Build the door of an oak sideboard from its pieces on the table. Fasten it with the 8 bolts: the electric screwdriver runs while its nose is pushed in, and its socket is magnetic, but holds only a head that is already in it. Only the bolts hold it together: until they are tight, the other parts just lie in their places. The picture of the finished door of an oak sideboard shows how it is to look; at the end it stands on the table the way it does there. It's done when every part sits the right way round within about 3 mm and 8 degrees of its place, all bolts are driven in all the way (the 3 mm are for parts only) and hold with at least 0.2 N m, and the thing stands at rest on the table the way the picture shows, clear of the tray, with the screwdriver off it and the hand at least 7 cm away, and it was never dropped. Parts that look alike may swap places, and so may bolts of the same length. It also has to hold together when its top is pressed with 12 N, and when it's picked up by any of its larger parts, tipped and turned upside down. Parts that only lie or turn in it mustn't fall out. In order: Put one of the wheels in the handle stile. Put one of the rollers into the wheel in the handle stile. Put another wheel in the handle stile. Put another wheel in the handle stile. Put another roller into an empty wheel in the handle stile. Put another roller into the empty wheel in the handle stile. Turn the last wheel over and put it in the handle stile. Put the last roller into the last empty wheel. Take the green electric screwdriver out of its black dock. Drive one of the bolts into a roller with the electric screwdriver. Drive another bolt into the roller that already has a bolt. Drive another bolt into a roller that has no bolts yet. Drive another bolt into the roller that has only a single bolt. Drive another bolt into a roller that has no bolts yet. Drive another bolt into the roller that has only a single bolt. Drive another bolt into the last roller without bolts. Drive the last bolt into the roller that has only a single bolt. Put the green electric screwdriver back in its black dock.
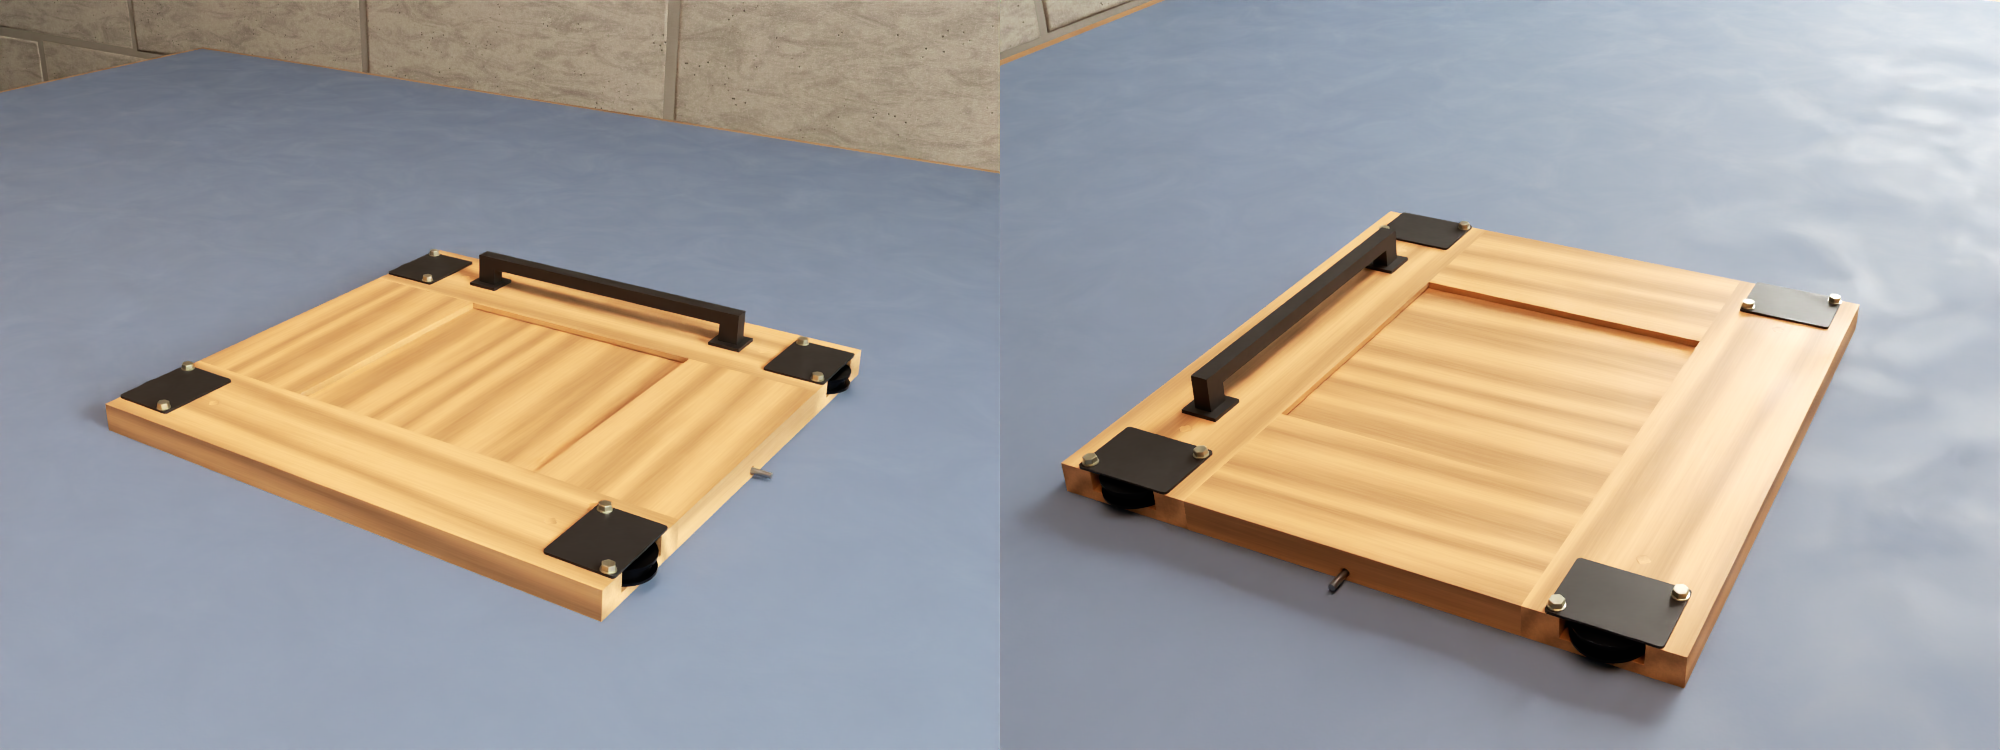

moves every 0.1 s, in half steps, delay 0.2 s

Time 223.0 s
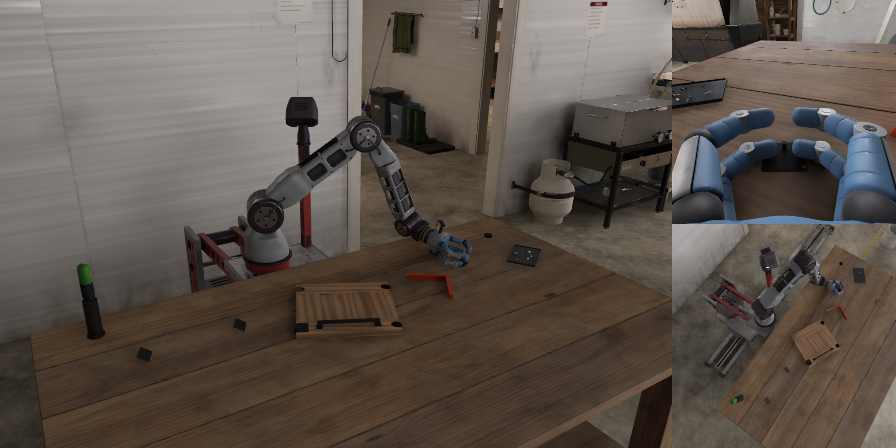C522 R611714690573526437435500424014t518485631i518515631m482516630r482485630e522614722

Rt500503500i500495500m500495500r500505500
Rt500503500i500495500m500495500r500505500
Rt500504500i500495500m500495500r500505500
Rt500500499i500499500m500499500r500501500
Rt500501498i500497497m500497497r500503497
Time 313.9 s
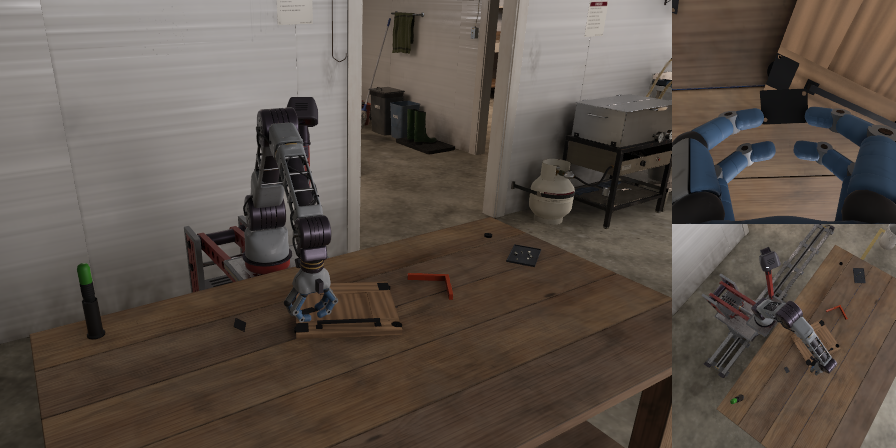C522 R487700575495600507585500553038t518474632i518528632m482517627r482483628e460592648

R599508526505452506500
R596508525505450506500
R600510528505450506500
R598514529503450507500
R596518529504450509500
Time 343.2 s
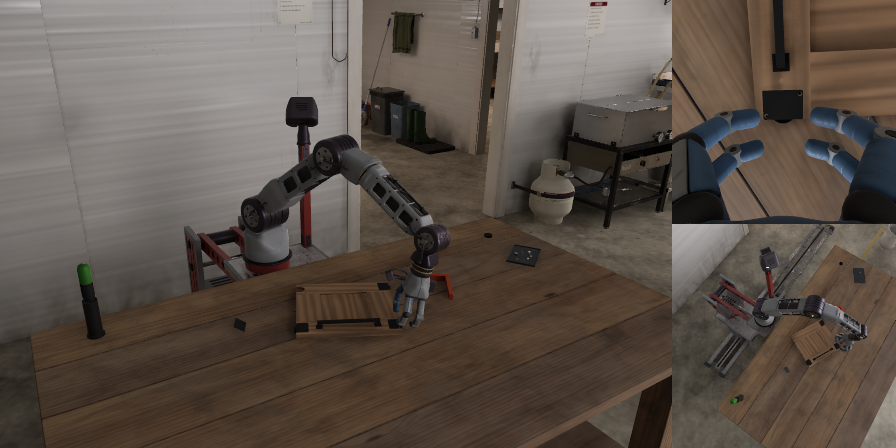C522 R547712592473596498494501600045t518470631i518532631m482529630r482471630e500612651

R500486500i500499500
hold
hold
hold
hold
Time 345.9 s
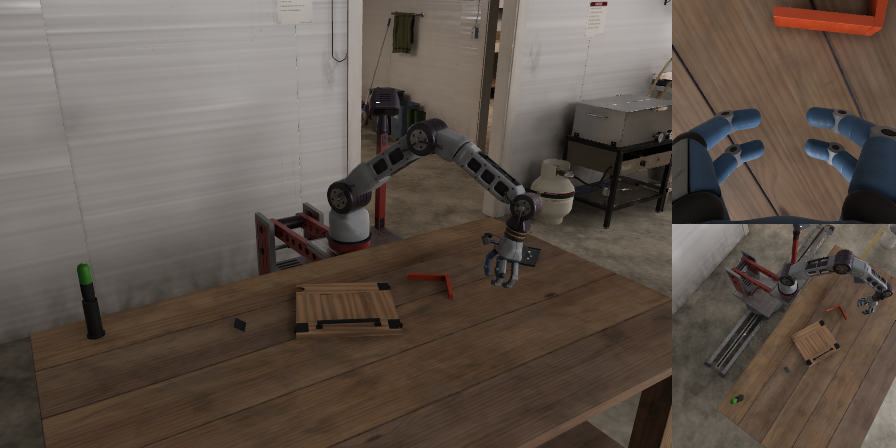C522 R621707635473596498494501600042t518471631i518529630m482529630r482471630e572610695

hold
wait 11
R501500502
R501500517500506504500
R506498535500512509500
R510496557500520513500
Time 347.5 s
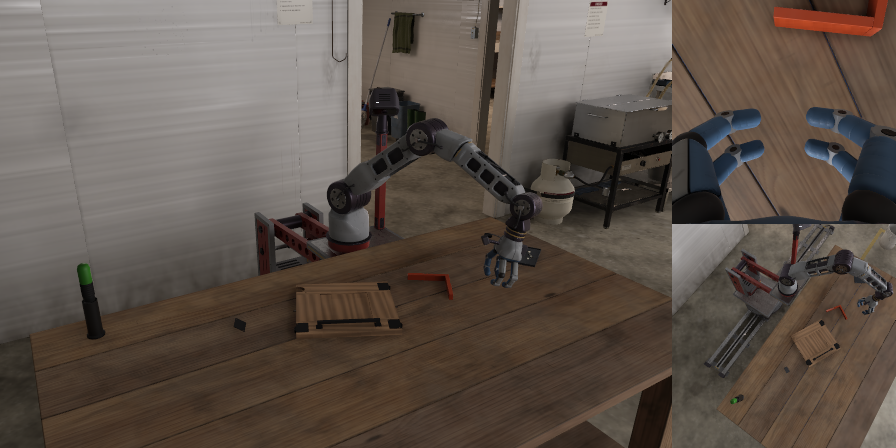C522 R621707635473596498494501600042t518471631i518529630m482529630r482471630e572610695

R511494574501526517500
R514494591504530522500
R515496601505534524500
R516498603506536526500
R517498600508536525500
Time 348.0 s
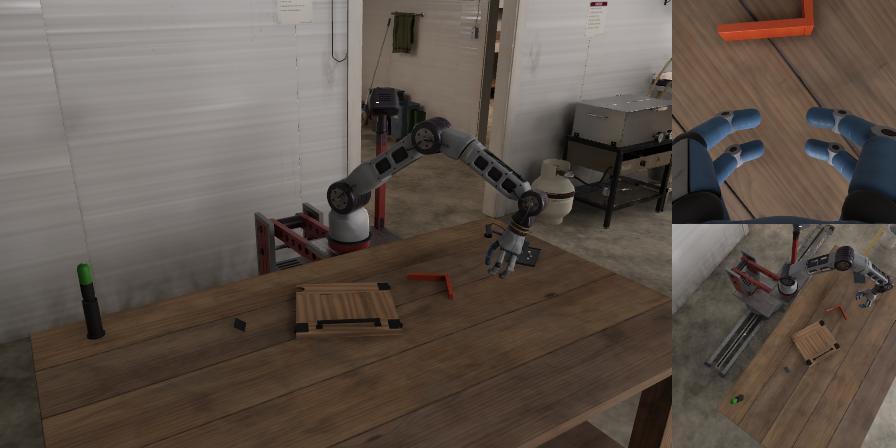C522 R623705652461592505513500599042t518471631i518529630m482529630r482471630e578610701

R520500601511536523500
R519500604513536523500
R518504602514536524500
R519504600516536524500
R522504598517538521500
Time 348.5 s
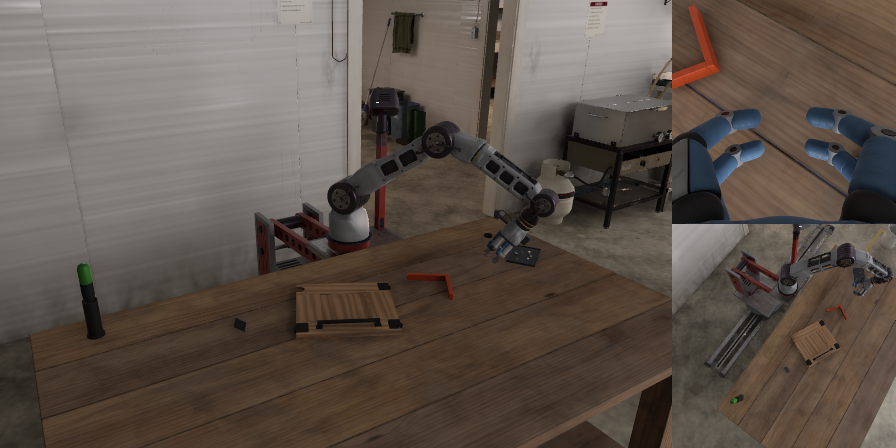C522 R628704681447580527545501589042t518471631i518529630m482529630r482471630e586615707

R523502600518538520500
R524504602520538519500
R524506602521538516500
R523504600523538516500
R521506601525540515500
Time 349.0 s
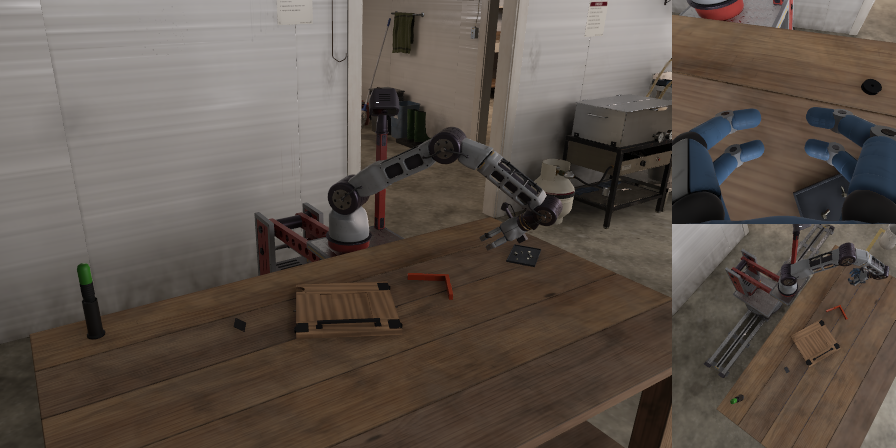C522 R634705709446563556572501569042t518471631i518529630m482529630r482471630e592621711

R521510599524540513500
R520512597525538510500
R518512589524536508500
R517512578521534508500
R516514566518528505500
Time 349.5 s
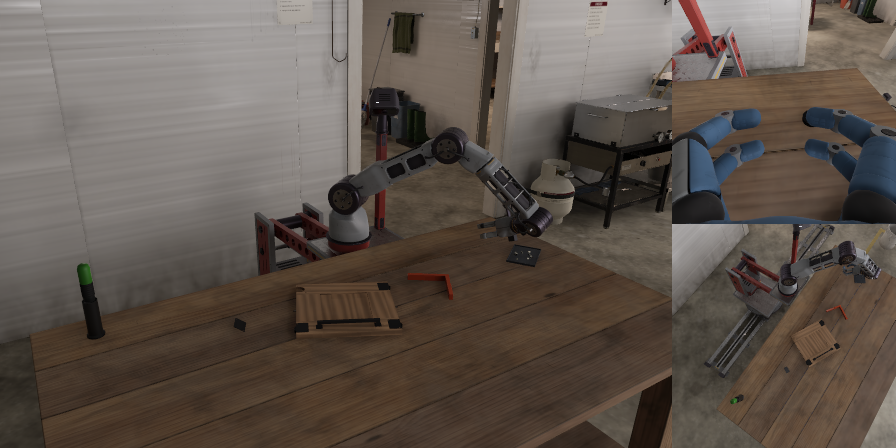C522 R640706737463542583591500541041t518471631i518529630m482529630r482471630e595622715

R512518552514522502500
R505522533509516500500
R500522518504508500500
hold
R501504502
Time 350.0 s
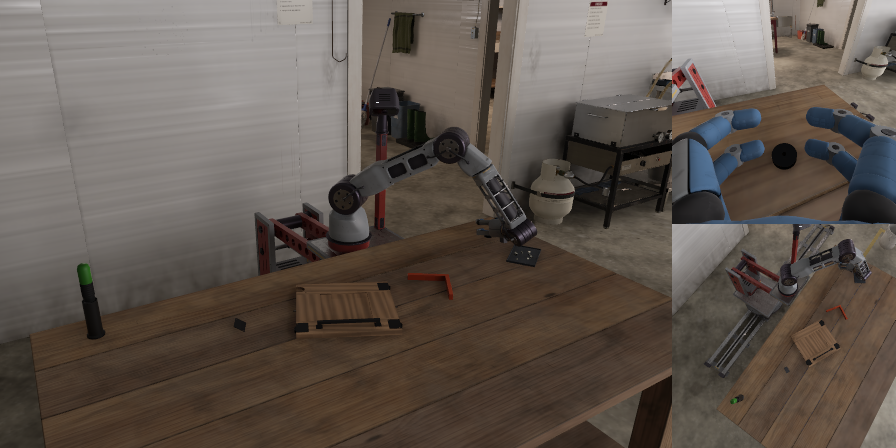C522 R644709753480529594598500520041t518471631i518529630m482529630r482471630e596622717

hold
hold
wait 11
R499506498
R499514498
R499516498
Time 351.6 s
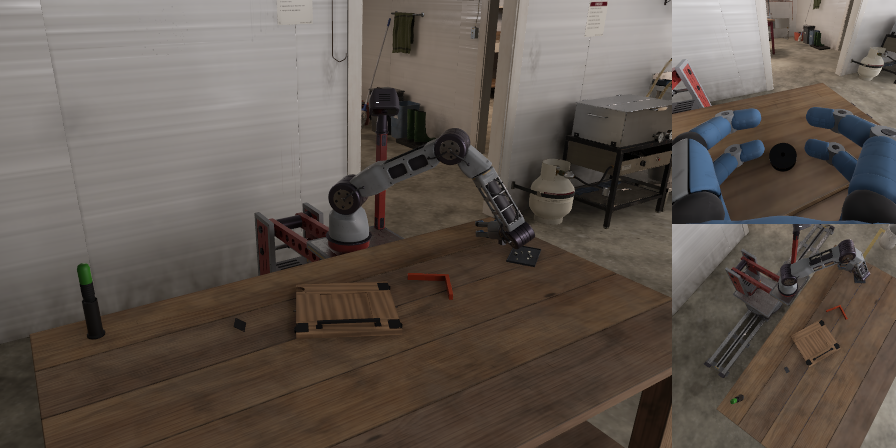C522 R644712754483528595598500518041t518471631i518529630m482529630r482471630e597623718

R497514499
R497510499
hold
hold
hold
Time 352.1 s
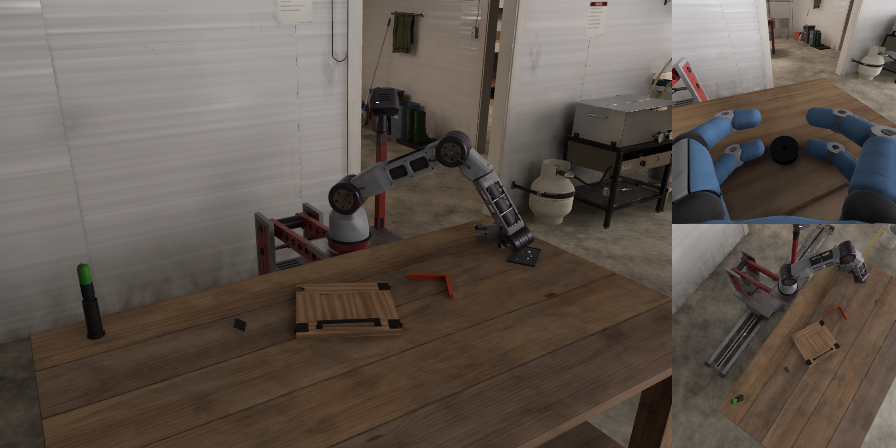C522 R644715754482528595598500518041t518471631i518529630m482529630r482471630e598625717

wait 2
Rt500502500i500498500m500498500r500502500
Rt500506500i500494500m500494500r500506500
Rt500509500i500491500m500491500r500509500
Rt500504500i500499500m500495500r500505500
Rt500500499i500497499m500497499r500504499
Rt500500499i500496498m500496498r500505498
Rt500501499
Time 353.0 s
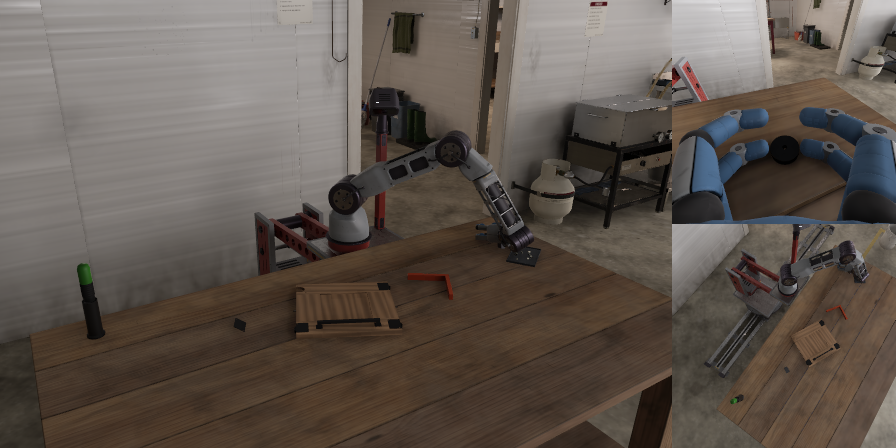C522 R644715754483528594598500518028t518479631i518522630m482524631r482476631e598625717

Rt500502499i500496499m500495498r500505498
Rt500502500i500497500m500495499r500505499
Rt500502500m500495499
Rt500502500i500498500m500495499
hold
hold
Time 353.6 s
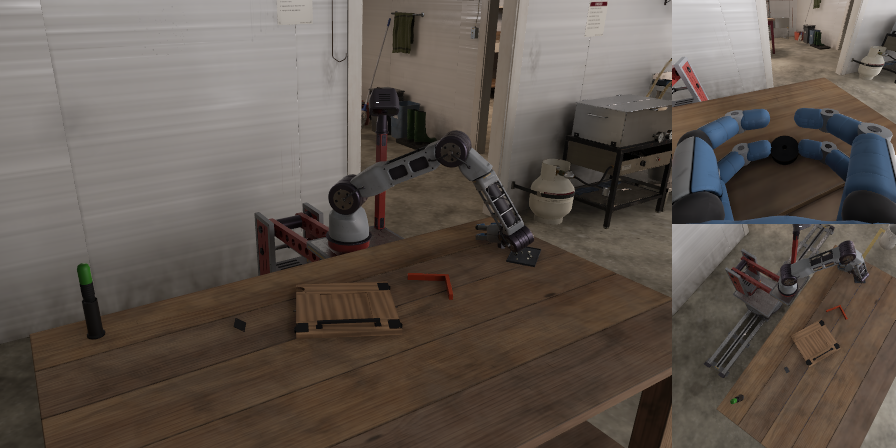C522 R644715754483528594598500518022t518480629i518518629m482522630r482479630e598625717

hold
Rr500505498
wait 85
R500498500
R500488500
R497480499497502499500
R496476495493506499500
R493476490483510497500r500504499
R487482486473514495500
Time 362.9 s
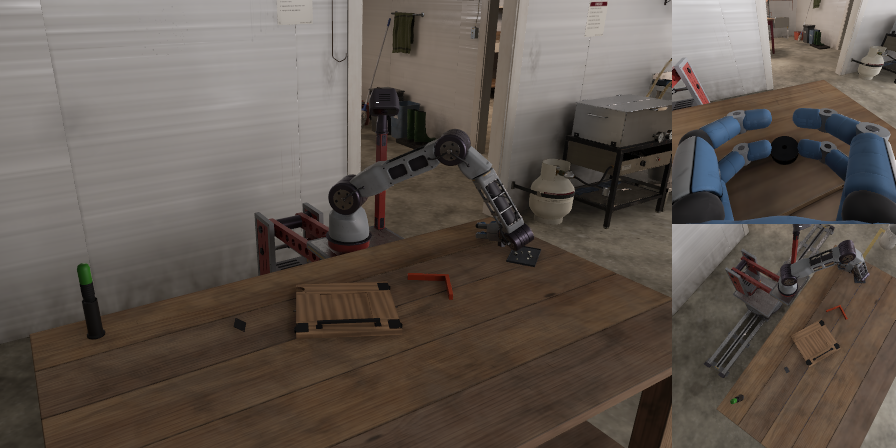C522 R644713754483528594598500518018t518481629i518516629m482521630r482479630e597623717

R483488484465518497500r500505498
R482494480457522498500r500505498
R480494476451524499500
R477496475449524500500
R480500476451524504500
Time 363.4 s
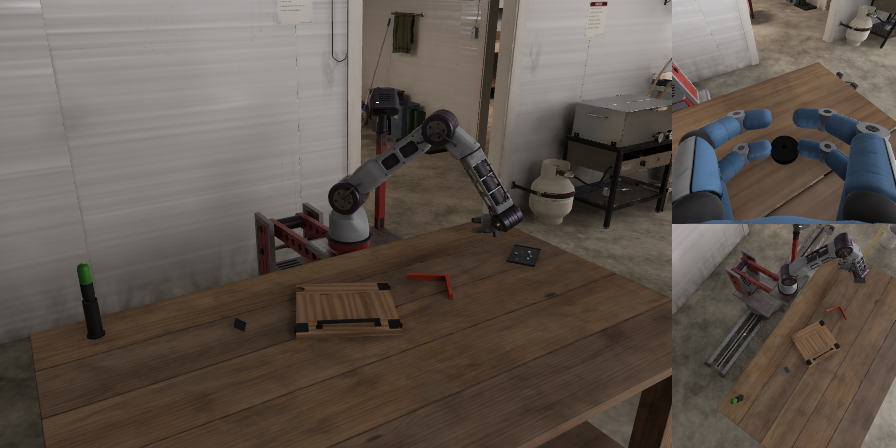C522 R640709750497553585600500503018t518481629i518516629m482521630r482479630e584606720

R480502476450526506500
R481502474451526508500
R481504474450524511500
R483506475452524512500
R484506476455524513500
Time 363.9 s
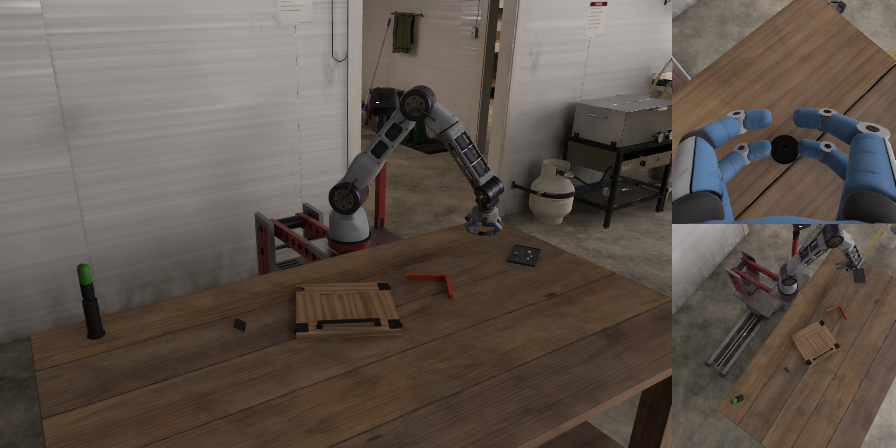C522 R635710742511585551598500479018t518481629i518516629m482521630r482479630e567589731

R486508476459522515500
R485512478461520516500
R485512478464520517500
R484512476465520519500
R486514476467518518500
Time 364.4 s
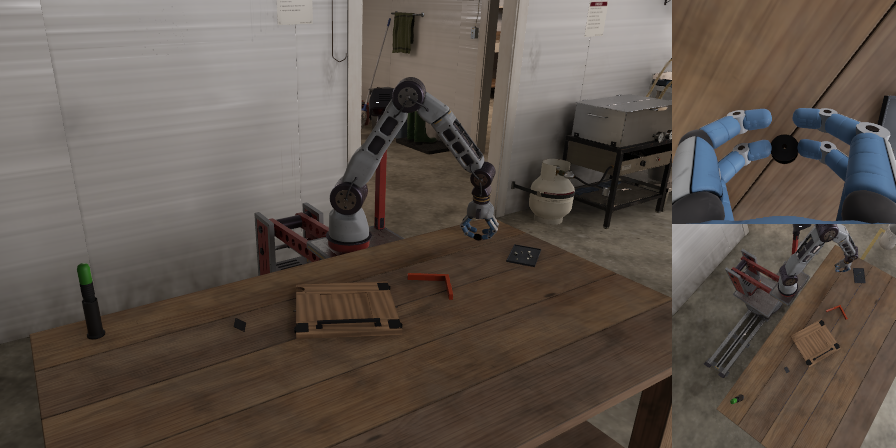C522 R631713734506599512591500459018t518481629i518516629m482521630r482479630e561584740

R489516481470516516500
R494518487477514513500
R498520496485510510500
R502518504
R505510506
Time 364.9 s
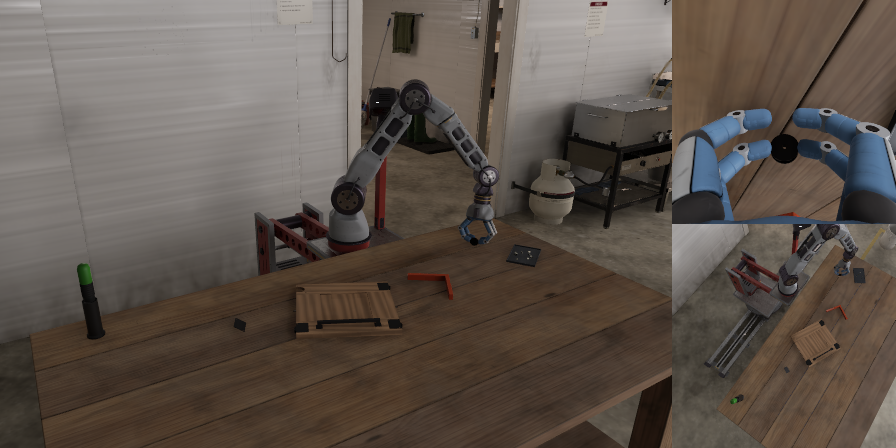C522 R627717728491598485584500445018t518481629i518516629m482521630r482479630e567587744

R505506506502500499500
R503504507504500498500
R503502507505500496500
R506500508506500495500
R506500508509500496500
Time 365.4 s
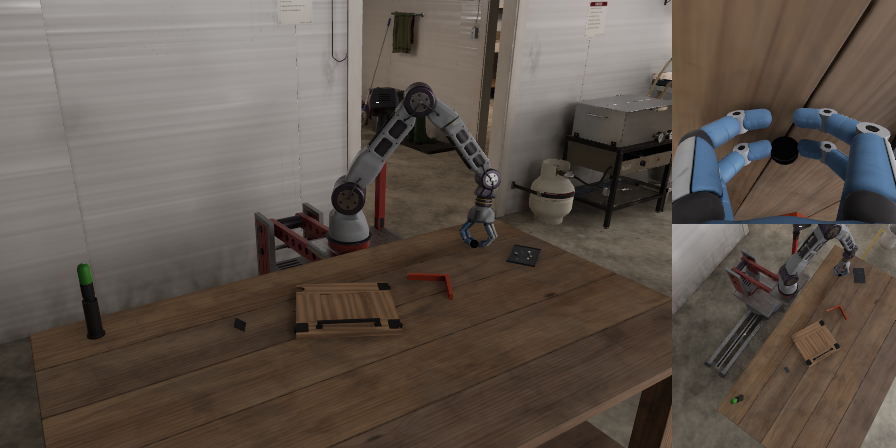C522 R628720729489598483583500444018t518481629i518516629m482521630r482479630e571589745

R505500506509500496500
R503500507508500494500
R503502507510500493500
R503502507510500493500t500499500i500501500m500496499r500503499
R505500506510500493500t500496501i500505501m500500499r500499500
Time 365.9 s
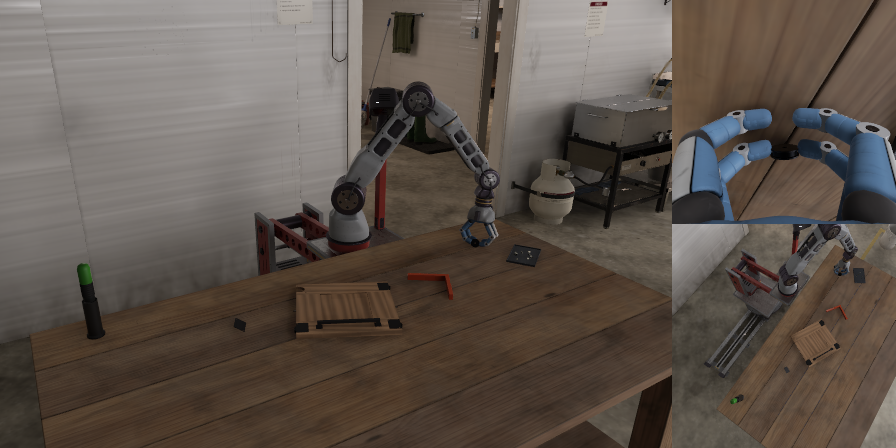C522 R630720732493599490583500444018t518481629i518516629m482521630r482479630e569588744

R504498505506500495500t500492501i500510501m500505500r500494500
Rt500491502i500512502m500508501r500492501
R500500500502500499500m500507501
Rt500497500
Rr500499500
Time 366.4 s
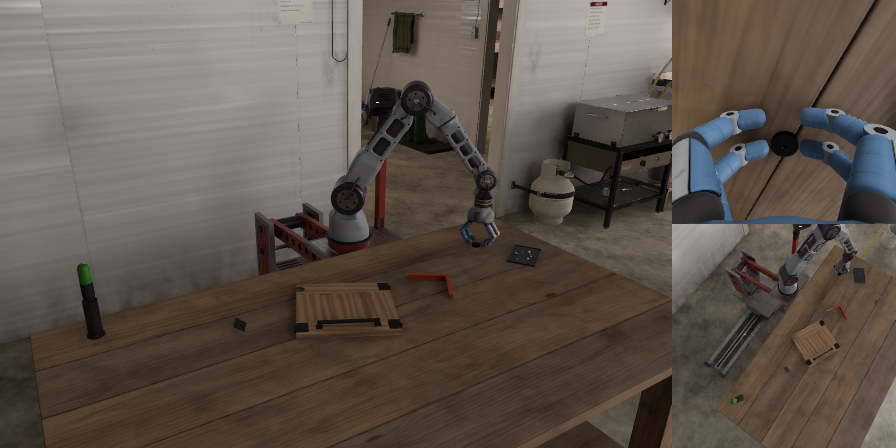C522 R631720733498600497583500444034t518474631i518524630m482525630r482474630e568588743

hold
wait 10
R500500500502500499500
R499500498505500497500t500502500i500499500m500499500r500501500
R498500496t500505500i500496500m500496500r500504500
Rt500502499i500497499m500497499r500503499
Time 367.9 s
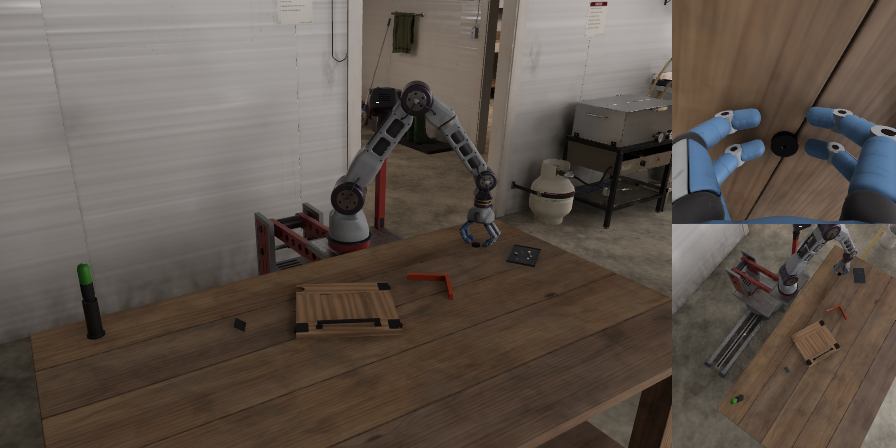C522 R631720733499600497583500444042t518471631i518529631m482529631r482471631e568588743

Rt500503499i500495498m500495498r500506498
Rt500503499i500495498m500495498
hold
Rr500502500
Rt500502500i500498500m500498500r500502500
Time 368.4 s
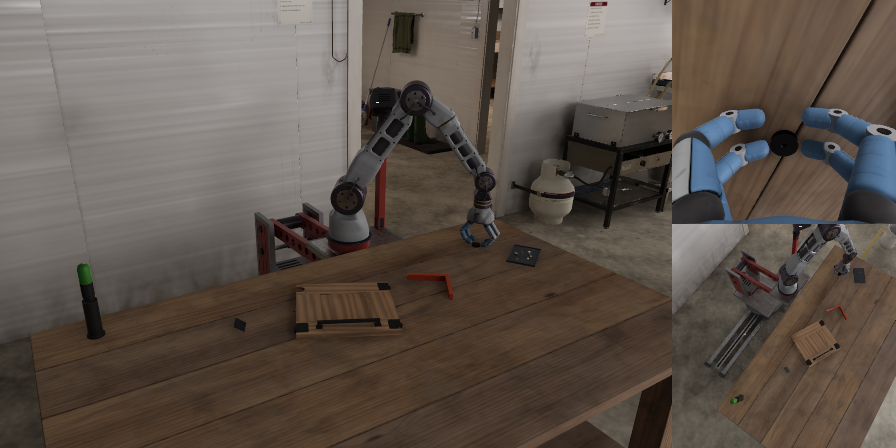C522 R630720733500600500583500443032t518476630i518524629m482524629r482477629e567587742

Rt500502500i500497500m500497500r500503500
Rt500503500i500497500m500497500r500503500
hold
Rt500502500i500498500m500497500r500503499
hold
R500500500t500502500i500498500m500496500r500504499
hold
Rr500504499
Rm500497499
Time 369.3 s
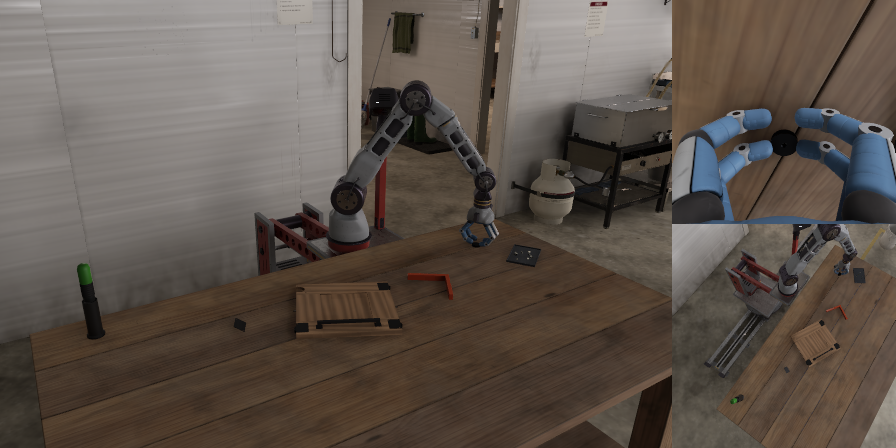C522 R630719733500600500582500443019t518482629i518517629m482520630r482480629e567587742

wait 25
R500494500
R499484498502500499500
R492478493502508499500
R480478485500516500500
R461482474500530500500
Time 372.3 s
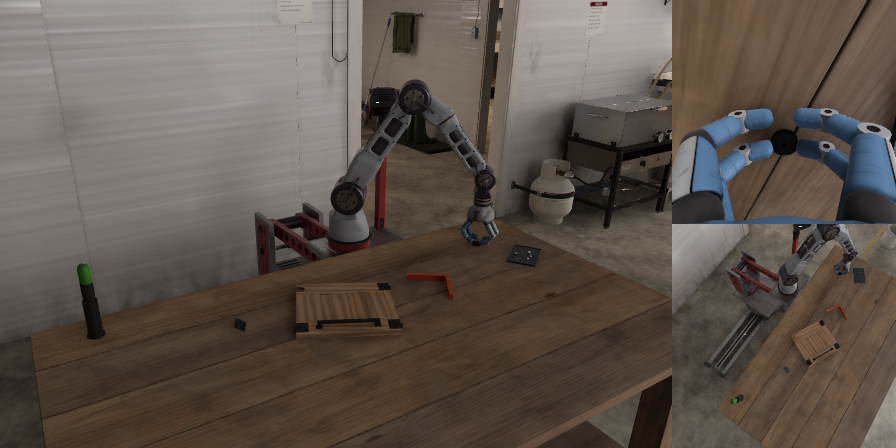C522 R630717732500600500582500443018t518483629i518517629m482520630r482480630e566587742

R444484462500544500500
R432488450500556500500
R421494440500564500500
R414494437501568502500
R413490438499568503500
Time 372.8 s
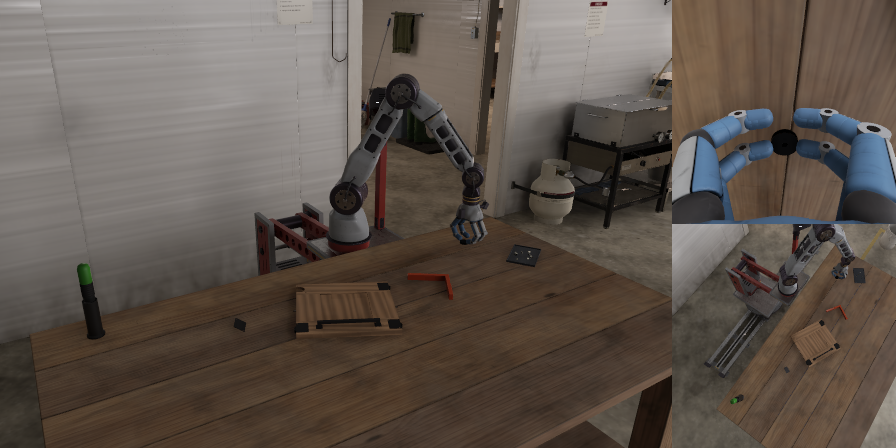C522 R616713723501600500554500416018t518483629i518517629m482520630r482480630e556581739

R413490439498566501500
R413490439498564501500
R413492439501564502500
R415494439501564502500
R416496440499564503500
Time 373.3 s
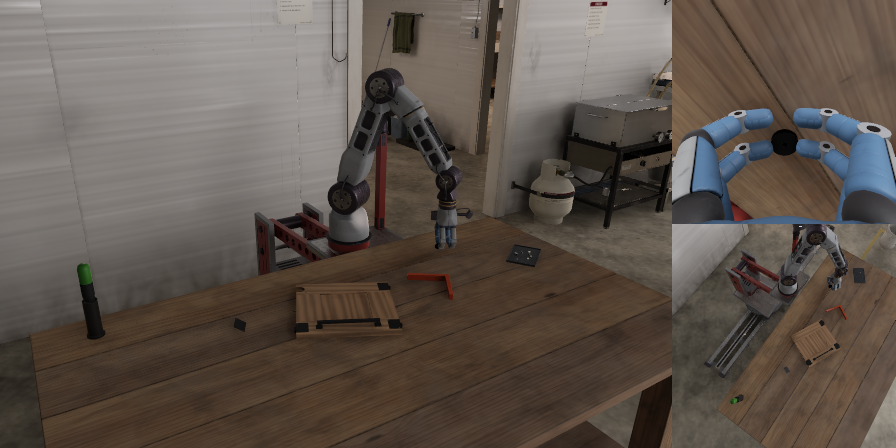C522 R593711707501600500495500400018t518483629i518517629m482520630r482480630e540576735

R414496441498564501500
R412498442498562501500
R410498441499562503500
R408498442499562503500
R406500443499562503500
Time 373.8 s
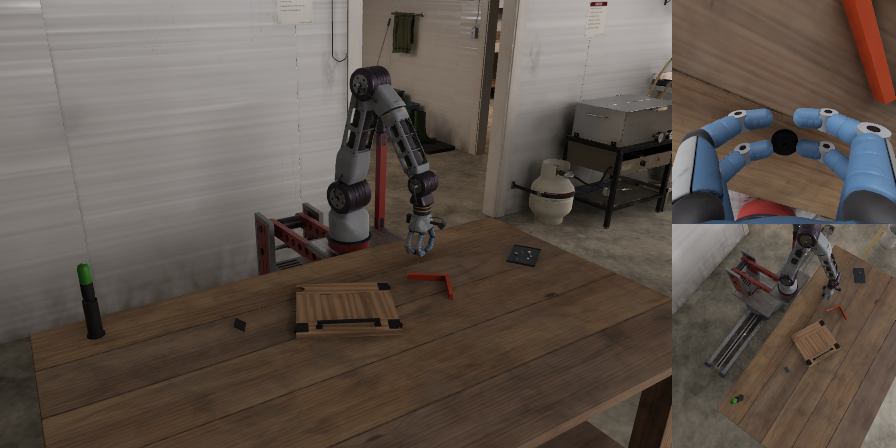C522 R569710691501600501439501421018t518483629i518517629m482520630r482480630e528574734

R408500442499562503500
R409500444499562503500
R408496446498562501500
R406494447500562500500
R405494450501562502500
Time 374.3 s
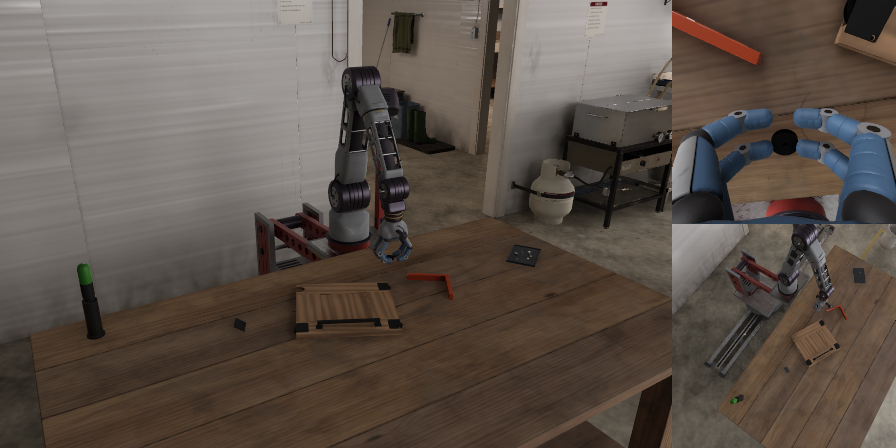C522 R546710678501600501407501463018t518483629i518517629m482520630r482480630e520573731

R403498451499562503500
R403498449499562503500
R404498448501562502500
R406498447501564502500
R406496447499564503500
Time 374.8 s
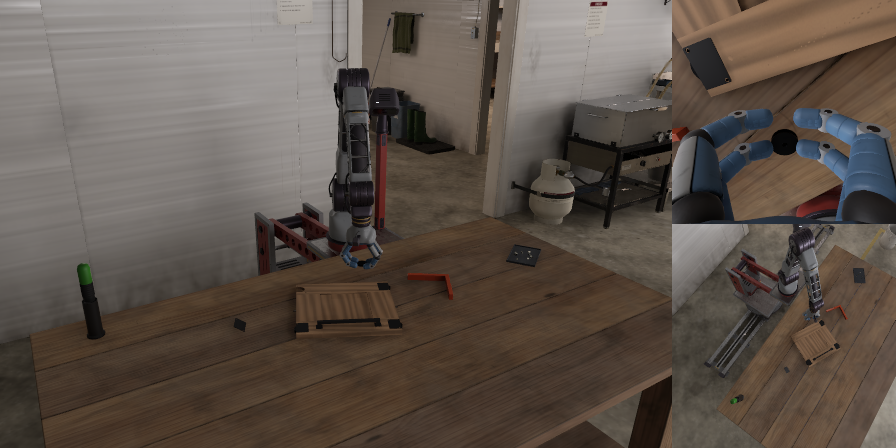C522 R518709664501600500404501526018t518483629i518517629m482520630r482480630e513574726

R404496448499564503500
R405498450501566502500
R404504453501566502500
R405506454501566502500
R411508458499562503500
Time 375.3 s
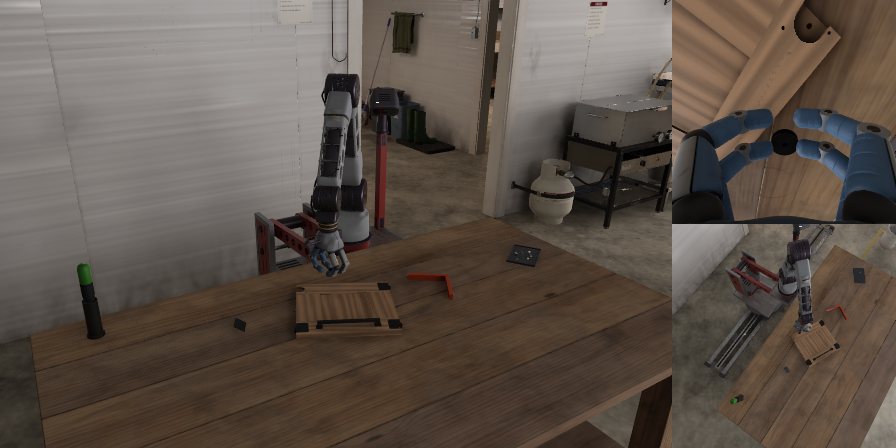C522 R492708651501600500437501577018t518483629i518517629m482520630r482480630e505577716

R420510463498556501500
R433514470500548500500
R446518475501540502500
R467522482499526503500
R485524492498512501500
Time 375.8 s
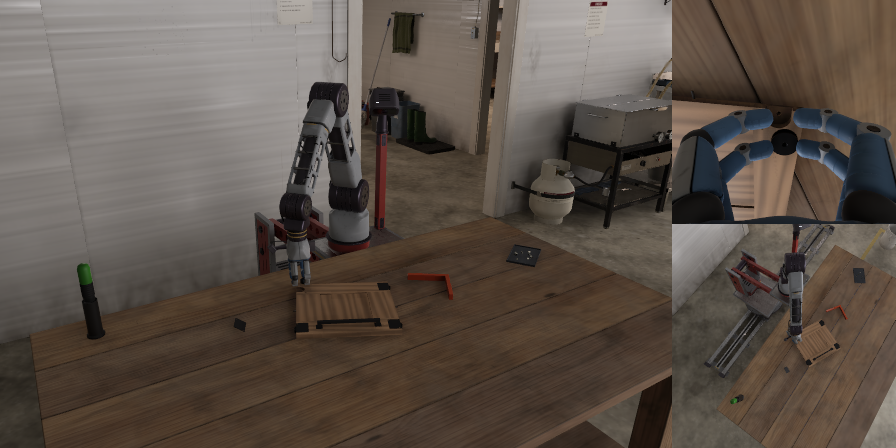C522 R470711641501600500484500599018t518483629i518517629m482520630r482480630e494582706

R496518497
hold
hold
hold
hold
hold
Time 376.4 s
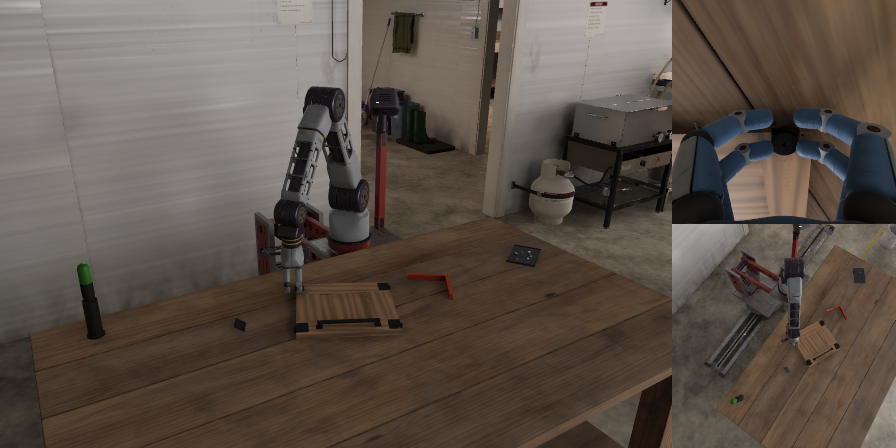C522 R467715640501600499493501600018t518483629i518517629m482520630r482480630e491585701

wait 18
R501500502503500501500
R499502503
R498506501
R498508501
R500508500
hold
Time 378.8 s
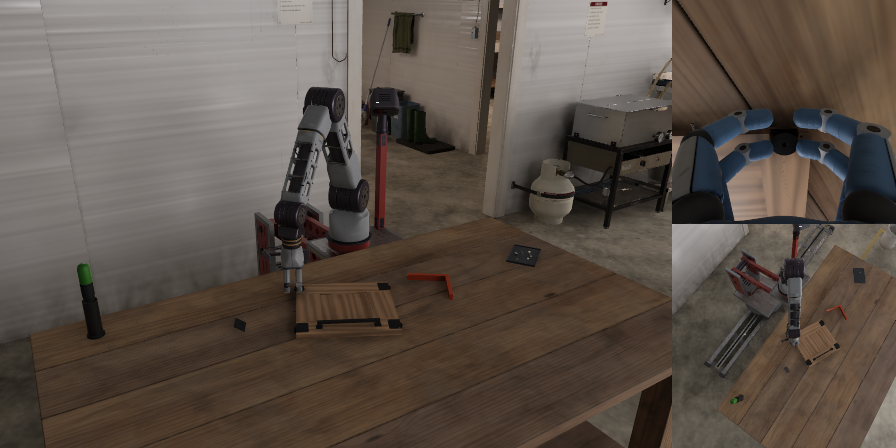C522 R467716640500600501493499600018t518483629i518517629m482520630r482480630e491585701

R502502499
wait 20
Rt500499500i500501500m500497499r500502499
Rt500496501i500504501m500501500r500499500
Rt500493501i500508502m500505501r500495501
Rt500493501i500508502m500506501r500494501
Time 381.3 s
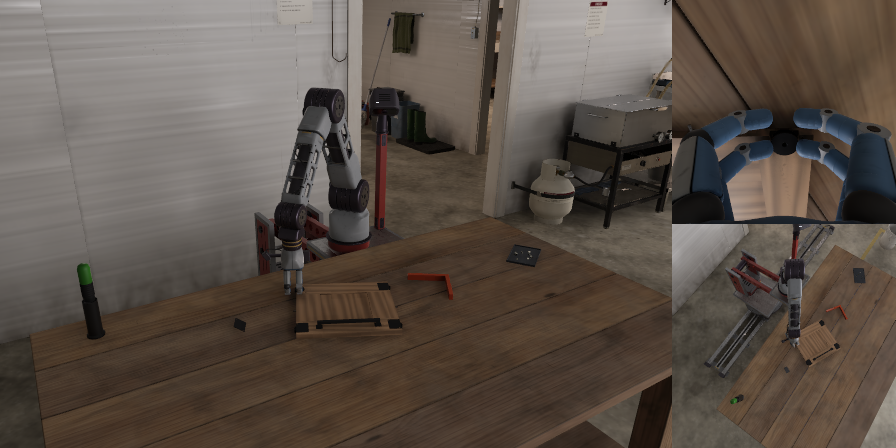C522 R467717640500600501493499600019t518482629i518517629m482520630r482480630e491586700

Rr500494501
Rr500497500
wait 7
Rm500501500
hold
hold
hold
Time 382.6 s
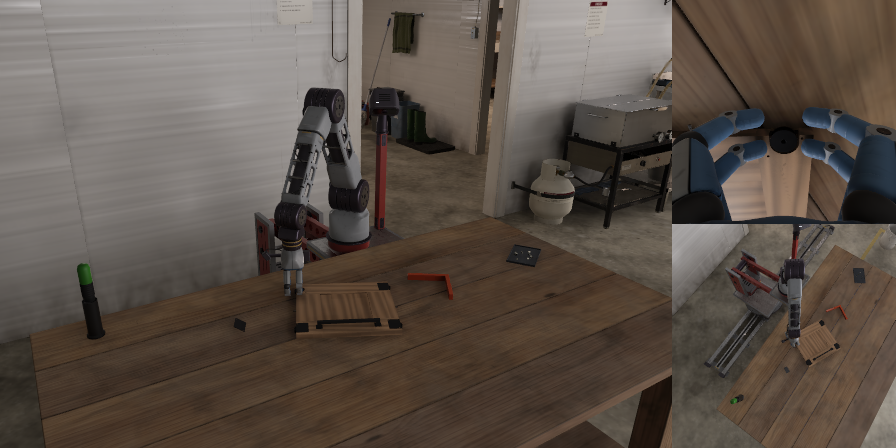C522 R467717640500600501493499600035t518474631i518526631m482526631r482474630e491586700

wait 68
R500498500
R500490500
R497484499t500498500i500502500m500502500r500498500
R492480493501500502500t500494500i500506500m500505500r500495500
R483480479502500504500i500506500m500505500r500494500
R471482458501500506500m500504500r500496500
R458484440498500510500
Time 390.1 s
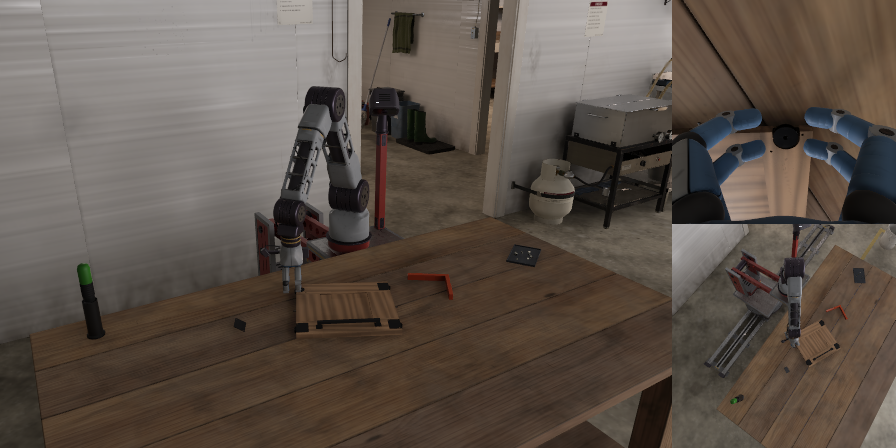C522 R466713639499600501493499600042t518470631i518529631m482529631r482471630e491585701

R448486427499500512500
R440488420498502514500
R435494416498502514500
R435496416498500514500
R435500416498500514500
